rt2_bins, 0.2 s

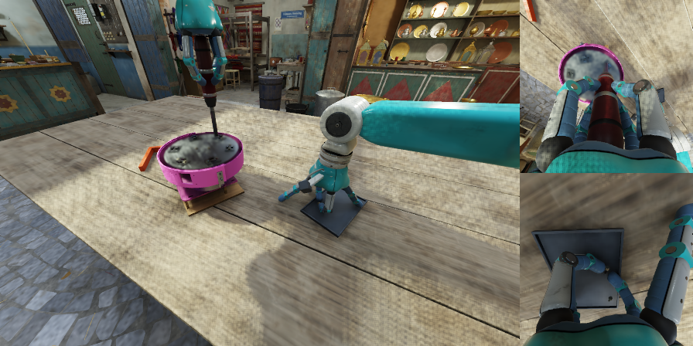R 478 -100 3, 0 0 -100, 100 5 0, 10, tips 0 -12 111, 96 0 108, 0 12 111, -91 0 113. L 569 176 262, 0 0 -100, 96 -30 0, 23, tips 0 18 122, 19 0 122, 0 -18 122, -16 0 122. Base. Head 7 37. Camera 162 11 322, 80 10 -60, 13 -99 0

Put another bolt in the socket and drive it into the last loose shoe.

0 127 128 124 128 128 128 233 128 128 128 128 128 128 128 128 128 126 128 127 128 128 128 128 128 128 239 128 128 128 128 128 128 128 128 128 128 128 128 128 128 128 128 128
